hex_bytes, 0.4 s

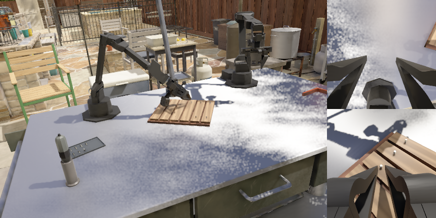R 96 521 1269, 61 71 35, 49 1 -87, 13. L 466 383 1310, 0 100 -9, -100 0 7, 54. Camera 574, -3 41 91, 100 8 0

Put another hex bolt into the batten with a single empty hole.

6548D25BB7457C4D3BCD68008008008008008002DC
